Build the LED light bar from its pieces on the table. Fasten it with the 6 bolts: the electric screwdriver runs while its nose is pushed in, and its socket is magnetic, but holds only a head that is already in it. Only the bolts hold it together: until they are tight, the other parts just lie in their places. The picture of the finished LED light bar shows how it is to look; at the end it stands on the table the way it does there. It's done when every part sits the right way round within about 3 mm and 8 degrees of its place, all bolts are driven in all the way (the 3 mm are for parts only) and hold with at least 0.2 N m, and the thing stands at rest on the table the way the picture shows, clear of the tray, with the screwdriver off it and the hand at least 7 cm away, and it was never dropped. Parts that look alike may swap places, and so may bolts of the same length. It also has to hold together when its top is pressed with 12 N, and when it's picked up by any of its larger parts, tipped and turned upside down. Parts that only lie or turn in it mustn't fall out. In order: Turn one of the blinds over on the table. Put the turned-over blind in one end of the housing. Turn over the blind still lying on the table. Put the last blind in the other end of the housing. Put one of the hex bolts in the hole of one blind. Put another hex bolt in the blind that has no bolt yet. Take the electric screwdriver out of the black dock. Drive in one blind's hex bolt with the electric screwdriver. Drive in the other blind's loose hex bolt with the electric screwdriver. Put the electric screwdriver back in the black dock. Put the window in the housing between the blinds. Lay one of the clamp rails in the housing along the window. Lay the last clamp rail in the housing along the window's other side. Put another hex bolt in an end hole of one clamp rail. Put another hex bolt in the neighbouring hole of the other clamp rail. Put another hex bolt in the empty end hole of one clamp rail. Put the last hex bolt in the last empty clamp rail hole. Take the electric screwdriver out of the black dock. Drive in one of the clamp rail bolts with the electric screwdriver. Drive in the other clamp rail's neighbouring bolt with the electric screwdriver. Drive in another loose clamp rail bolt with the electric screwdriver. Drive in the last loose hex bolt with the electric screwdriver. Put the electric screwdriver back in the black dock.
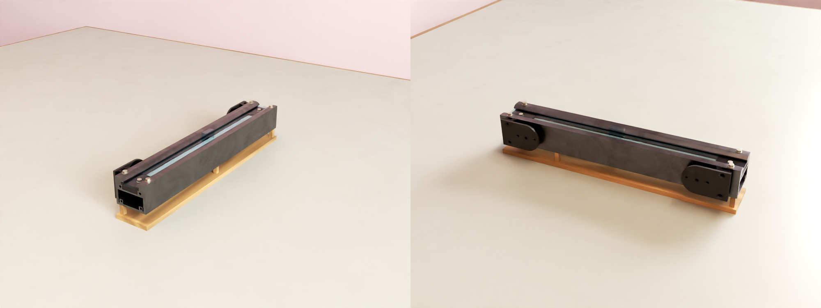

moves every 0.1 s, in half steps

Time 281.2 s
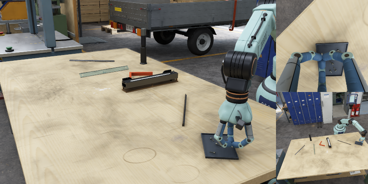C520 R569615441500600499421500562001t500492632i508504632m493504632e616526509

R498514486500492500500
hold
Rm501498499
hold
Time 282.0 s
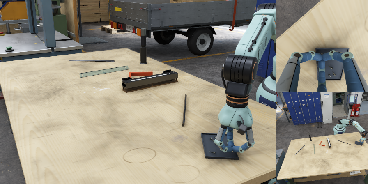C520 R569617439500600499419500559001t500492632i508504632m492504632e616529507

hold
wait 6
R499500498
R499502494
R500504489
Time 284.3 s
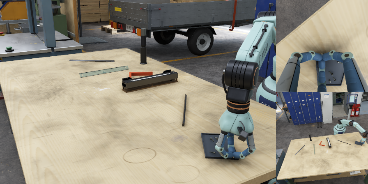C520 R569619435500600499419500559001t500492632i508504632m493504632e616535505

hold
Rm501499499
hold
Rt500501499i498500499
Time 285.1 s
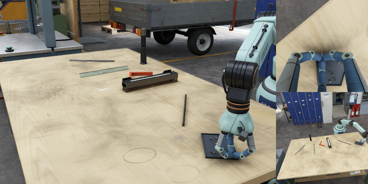C520 R569620435500600499419500559003t500491632i509505632m492505632e616535505

Rt500497500
R499500498m499500501
R498500494m499500501
R499502492
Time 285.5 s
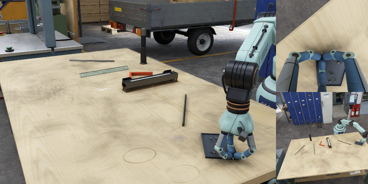C520 R568619435500600499419500559008t500488632i511506632m490506632e616536504

Ri500501500
hold
R498500501
R499500503
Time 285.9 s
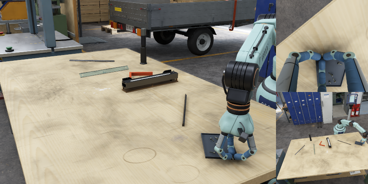C520 R568620434500600499419500559009t500488632i511506632m489506633e616537504

hold
hold
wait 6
Ri500499500m501499500
Rt500504500i496497500m504498500
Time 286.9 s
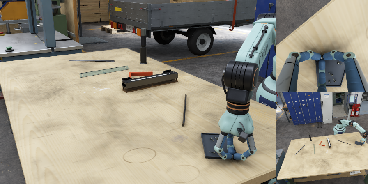C520 R568620434500600499419500559009t500488632i511506632m489506633e616537504

hold
Rt500504501i496498500m504498500
Ri496498500m504497500
Rt500501499i498499498m502499498
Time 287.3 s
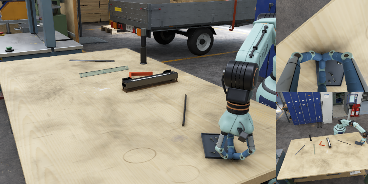C520 R568619434500600499419500559001t500492633i507504633m492505633e616536504

Ri498499497m503498497
hold
Ri498499499
Rm502499498
hold
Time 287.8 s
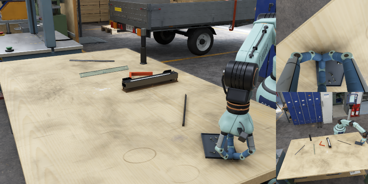C520 R568620434500600499419500559001t500491632i507504632m493504633e616537504

R500498500t500502499m503498498
R502494499
R500490500i498499498m503498497
R499488503500498500500
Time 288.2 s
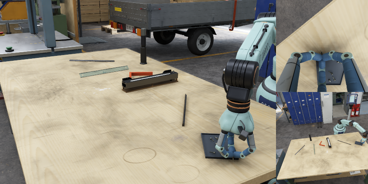C520 R568618434500600499419500559001t500492632i507504632m493504633e616536504

R500488504504484498500
R502488504509466501500
R504492505514446503500
R506496508519432503500
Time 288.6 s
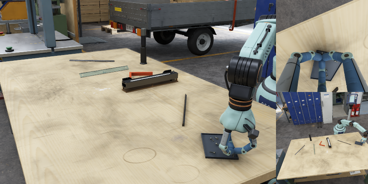C520 R569616436498600507405496531001t500491632i507504632m493504632e617538503

R507500510519428505500m503499498
R506504508518434507500i497498498m502499499
R505506507512450508500
R504510505506470504500
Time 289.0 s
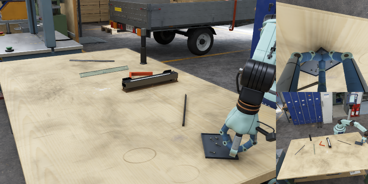C520 R570617438488598515401490487000t500492632i507504632m493504631e620537501

R501508502503488501500
R500506500t500502498
R502506499m502499500
R503506497
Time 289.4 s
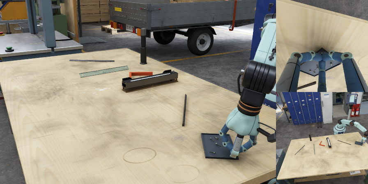C520 R570618438487598515402490484000t500492631i507504632m493504631e621536501

R504504494497500497500t500502499
R506502493493500494500
R505502496490502491500
R505500496487502490500m501499501
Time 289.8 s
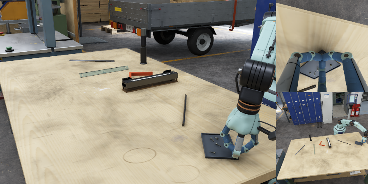C520 R571618436491599511402492484000t500492632i507504632m494504631e620535502

R505500496486500488500
R504498494486500488500
R502498495489500490500
R501498497491500493500
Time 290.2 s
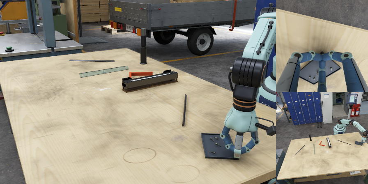C520 R572617435498600502401499485000t500492632i507503632m494504631e618532505

Rt500502498
R502498499m500499501
R500498500499500498500
R499496503
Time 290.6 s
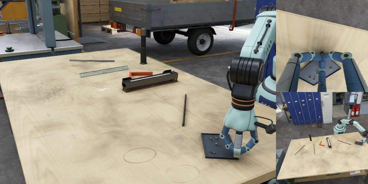C520 R572617435500600499401500485000t500492632i507503632m494504631e618530505

R497490503
R496486506
R491482508
R490482511
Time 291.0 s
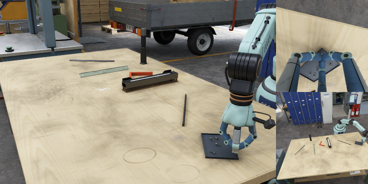C520 R571614437500600499401500485000t500492632i507503632m494504631e617529507

R492488508
hold
hold
hold
hold
hold
hold
hold
hold
Ri497498497
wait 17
Ri496497497
hold
hold
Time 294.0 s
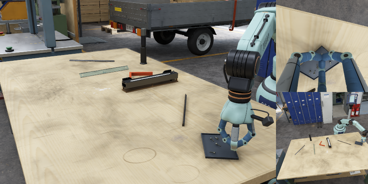C520 R570613437500600499401500485000t500492632i507503632m494503631e617528507

hold
hold
hold
hold
hold
hold
hold
hold
hold
Ri496498496
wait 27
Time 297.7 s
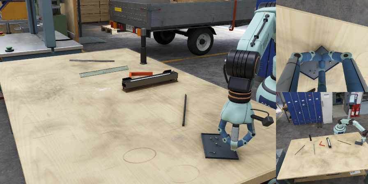C520 R570613437500600499401500485000t500492632i507503632m494503632e617528507

R500496500
R500486500
R500476500
R499466498
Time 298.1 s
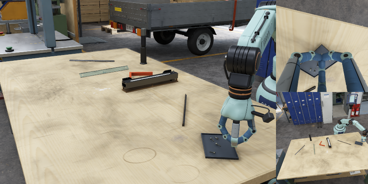C520 R570609437500600499401500485000t500492632i507503632m494503632e617526508

R501460497
R502462499
R501470502
R500486500
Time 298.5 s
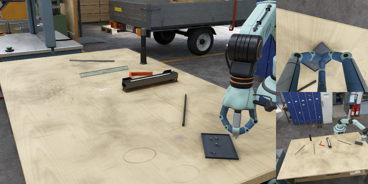C520 R570602437500600499401500485000t500492632i507503632m494503631e618524508

hold
R500500500
hold
hold
B500498500
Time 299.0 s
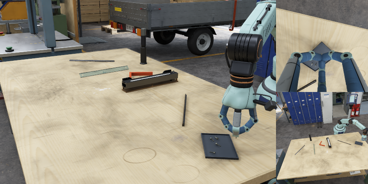C520 R570602437500600499401500485000t500492632i507503632m494503632e618524508

B500495500
B500490500
B500485500
B500480500
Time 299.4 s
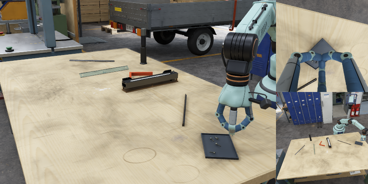C520 R568602442500600499401500485000t500492632i507503632m494503632e616524512

B500476500
B500473500
B500470499
B500467499
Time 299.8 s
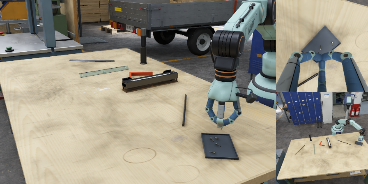C520 R563602451500600499401500485000t500492632i507503632m494503632e611524522

B500465500
B500464500
B500463500
B500463499
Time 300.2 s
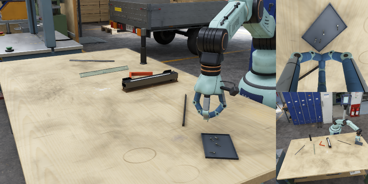C520 R555602467500600499401500485000t500492632i507503632m494503632e604524536

B500463499
B500464500
B500466500
B500469500
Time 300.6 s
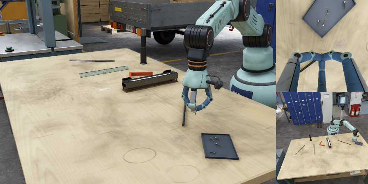C520 R547602481500600499401500485000t500492632i507503632m494503632e596524550

B500472500
B500476500
B500479499
B500483499
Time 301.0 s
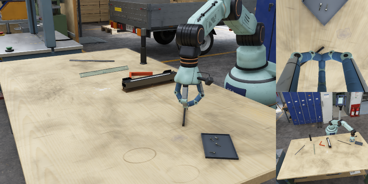C520 R542602490500600499401500485000t500492632i507503632m494503632e591524560

B500487500
B500492500
hold
hold
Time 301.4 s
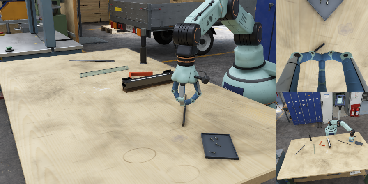C520 R541602493500600499401500485000t500492632i507503632m494503632e589524564

hold
hold
hold
hold
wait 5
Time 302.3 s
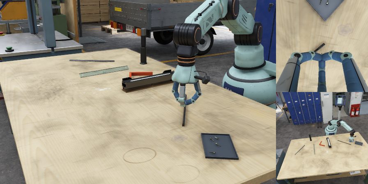C520 R541602492500600499401500485000t500492632i507503632m494503632e589524563

hold
R496500506500498500500
R489500516500492500500
R481498528500486500500
R475496539500482500500
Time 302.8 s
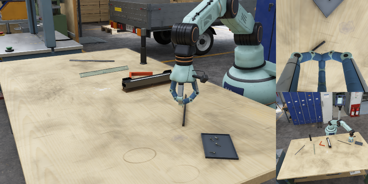C520 R540602495500600499402500481000t500492632i507503632m494503632e588522565

R469496550500478500500
R463496560500478500500
R457496571500478500500
R452494580500478500500
